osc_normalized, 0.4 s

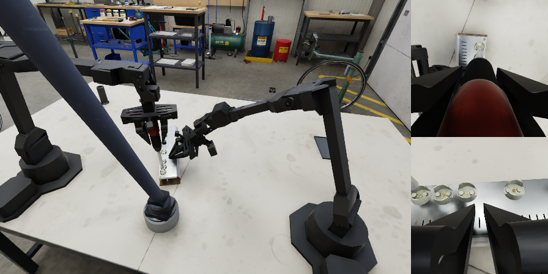R 208 49 52, -27 65 -71, 92 38 0, 8. L 134 59 181, 1 -4 -100, -38 92 -4, 35. Camera -310 -211 571, 77 20 -60, 26 -97 1

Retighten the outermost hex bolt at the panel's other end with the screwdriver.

[0.000, 0.000, 0.000, 0.000, 0.000, 0.000, 0.75, -0.009, 0.003, -0.021, -0.008, -0.007, -0.005, 0.29]
